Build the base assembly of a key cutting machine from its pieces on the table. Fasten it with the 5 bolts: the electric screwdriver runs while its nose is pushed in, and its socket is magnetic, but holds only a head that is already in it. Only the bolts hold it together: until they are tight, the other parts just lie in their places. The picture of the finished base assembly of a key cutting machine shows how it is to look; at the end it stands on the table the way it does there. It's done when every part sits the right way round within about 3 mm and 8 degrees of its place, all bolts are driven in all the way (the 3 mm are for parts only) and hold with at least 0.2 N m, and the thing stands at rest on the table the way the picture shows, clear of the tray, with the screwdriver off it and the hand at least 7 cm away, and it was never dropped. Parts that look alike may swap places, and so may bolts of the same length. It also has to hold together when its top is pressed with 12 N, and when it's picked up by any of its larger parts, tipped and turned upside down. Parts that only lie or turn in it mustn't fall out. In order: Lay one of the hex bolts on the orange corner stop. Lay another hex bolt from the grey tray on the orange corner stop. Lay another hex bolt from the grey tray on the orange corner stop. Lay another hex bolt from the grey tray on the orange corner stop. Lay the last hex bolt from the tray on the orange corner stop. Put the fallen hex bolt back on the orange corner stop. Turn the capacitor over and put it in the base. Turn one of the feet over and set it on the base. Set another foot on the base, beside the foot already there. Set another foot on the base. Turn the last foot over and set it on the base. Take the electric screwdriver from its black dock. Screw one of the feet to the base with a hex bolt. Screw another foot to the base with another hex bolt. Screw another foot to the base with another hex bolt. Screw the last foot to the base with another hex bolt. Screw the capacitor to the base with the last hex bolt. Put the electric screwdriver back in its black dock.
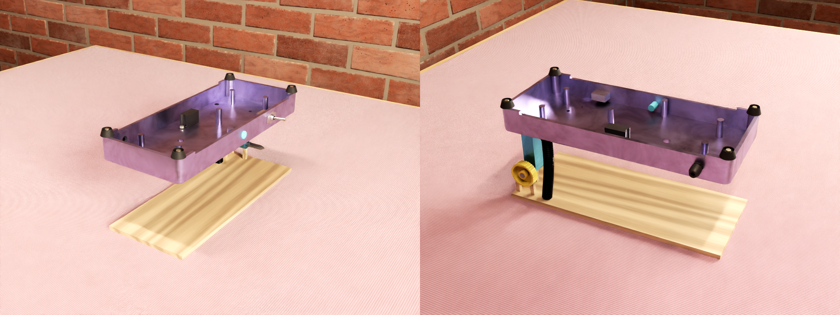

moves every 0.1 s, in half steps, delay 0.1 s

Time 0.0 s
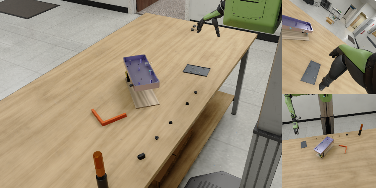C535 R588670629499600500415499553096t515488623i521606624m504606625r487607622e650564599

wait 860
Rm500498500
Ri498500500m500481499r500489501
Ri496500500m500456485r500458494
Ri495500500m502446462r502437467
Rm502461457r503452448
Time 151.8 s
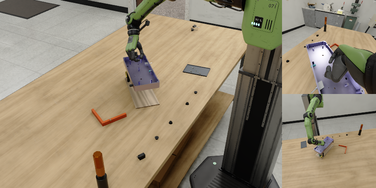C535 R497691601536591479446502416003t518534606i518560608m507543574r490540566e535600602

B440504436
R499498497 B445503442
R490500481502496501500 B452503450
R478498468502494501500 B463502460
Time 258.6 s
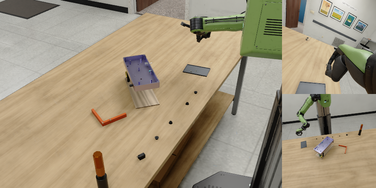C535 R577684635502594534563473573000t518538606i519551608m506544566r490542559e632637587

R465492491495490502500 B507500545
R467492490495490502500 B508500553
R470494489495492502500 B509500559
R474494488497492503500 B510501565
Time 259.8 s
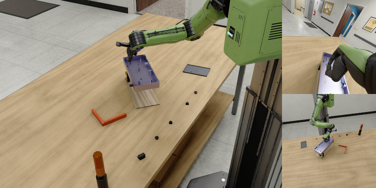C535 R478681580480596518501482598000t518538606i519551608m506544566r490542559e552641573

R504500506502502501500 B511501571
R509500510502504501500 B510501567
R510502512502506501500 B509501560
R511504517504506501500 B508501554
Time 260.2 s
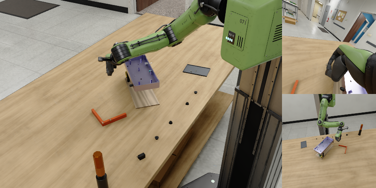C535 R452681544476596514477481595000t518538606i519551608m506544566r490542559e529640559

R511504521504506501500 B507501545
R512504526504508501500 B506501538
R511504528506508502500 B504500529
R512506530506508502500 B503500520
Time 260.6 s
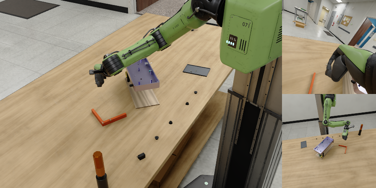C535 R443682525474595514469478592000t518538606i519551608m506544566r490542559e516639548

R514506531506510502500 B502500510
R512506530506510502500 B500500506
R507504522504506501500 B499500508
R504500508 B500500512
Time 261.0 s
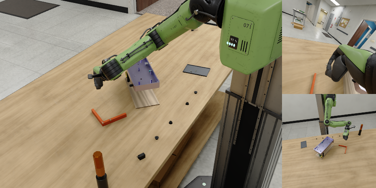C535 R443684525473594519472474592000t518538606i519551608m506544566r490542559e513637547

B500500509
R500502500
R505502510502502501500
R505502515502504501500
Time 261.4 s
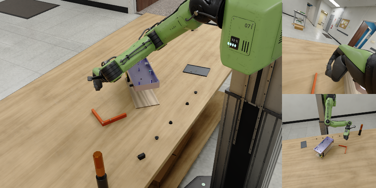C535 R442684522472594519470473591000t518538606i519551608m506544566r490542559e512637546

R504502508
hold
hold
hold
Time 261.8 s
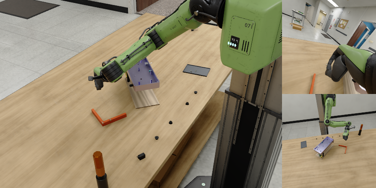C535 R443685525472594520472472592000t518538606i519551608m506544566r490542559e512636546

hold
hold
hold
hold
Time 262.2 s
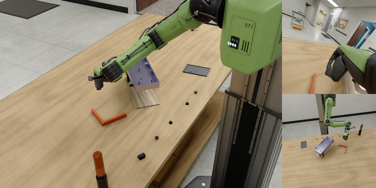C535 R443684525472594520472472592000t518538606i519551608m506544566r490542559e512636546

hold
hold
R497508501498498499500
R493524502496496499500
R490542503493494497500
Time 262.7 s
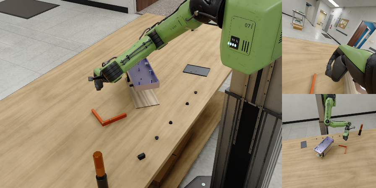C535 R442686525472594519471473592000t518538606i519551608m506544566r490542559e512636546

R490558503491492497500
R493572502489490494500
R495582502488488493500
R497582501487488495500
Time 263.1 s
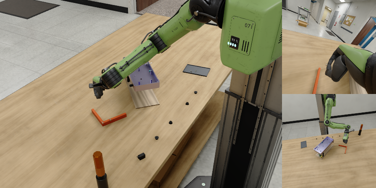C535 R440700525475596511464481591000t518538606i519551608m506544566r490542559e515640545

R504578500487488495500
R509570499487490495500
R511562500489492496500
R510550502491492497500
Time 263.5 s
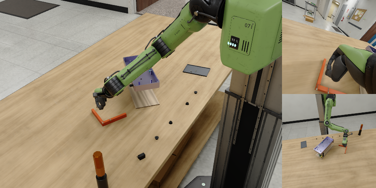C535 R441716525479598500456491590000t518538606i519551608m506544566r490542559e520645542

R510540502492494499500
R507528503
R504512501498498499500
R501502498
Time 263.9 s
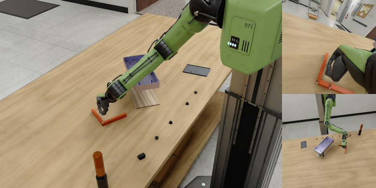C535 R443724525480598494453496588000t518538606i519551608m506544566r490542559e522647541

R499498497500500500500
hold
R500500500
hold
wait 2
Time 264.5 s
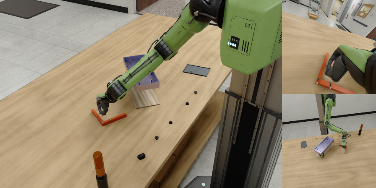C535 R443724525480598494453496588000t518538606i519551608m506544566r490542559e522647541

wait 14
R499502497
R495506496498498499500
R493508495498496499500
R493508497
R493508497500496500500
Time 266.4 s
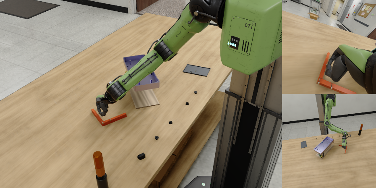C535 R442725524480598493452497587000t518538606i519551608m506544566r490542559e522648540

R493506495498496499500
R495508496
R493508495499496497500
R493508495
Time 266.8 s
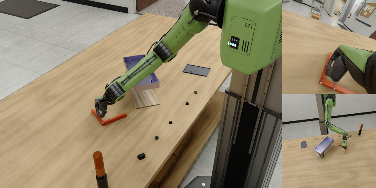C535 R441727523481598492450498586000t518538606i519551608m506544566r490542559e521649538

R493508497498496499500
R494508498
hold
R501502498
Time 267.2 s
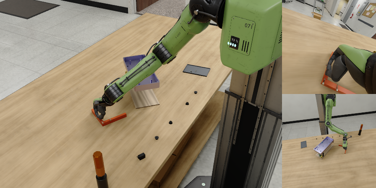C535 R439729523482598490447499585000t518538606i519551608m506544566r490542559e521649537

hold
R500502500
R500502500501500498500
R500502500
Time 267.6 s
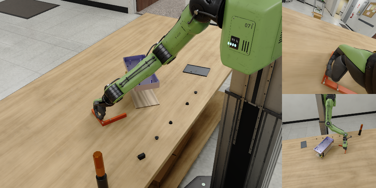C535 R439730522482598490447499585000t518538606i519551608m506544566r490542559e521650536

R500502500t500502499
R502504501
R500500500
hold
hold
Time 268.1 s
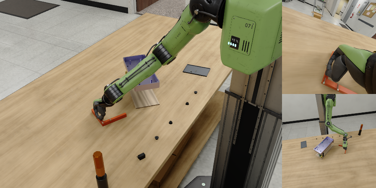C535 R439730522483598491447499585000t518538606i519551608m506544566r490542559e520650536

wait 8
R502500501
R502502501
R504502501
R503502503
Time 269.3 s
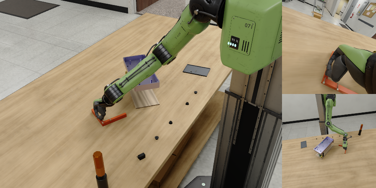C535 R439730522483598491447499585000t518538606i519551608m506544566r490542559e520650536

R503502503
R505502504
R505502504
hold
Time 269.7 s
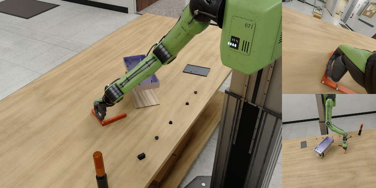C535 R440730523483598491447499585000t518538606i519551608m506544566r490542559e521650536

hold
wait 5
Ri501498499
Rt500501500i500499500
Rt500499500i500501500
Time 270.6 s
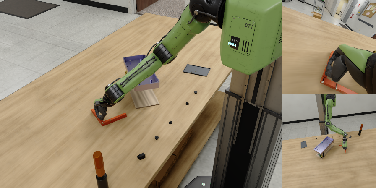C535 R440730523483598491447499585000t518538606i519551608m506544566r490542559e521649537

Rt500497500i499502500
Rt500496500i499504500
R502502501t500496501
Rt500497501
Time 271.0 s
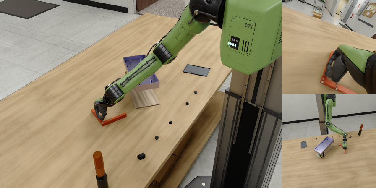C535 R440730523483598491447499585000t518536605i519552607m506544566r490542559e521650537

Rt500497501i500503501
hold
Ri499503501
Rt499498501
Rt499498501i499502502
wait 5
Rt500499501
hold
hold
Ri499501502
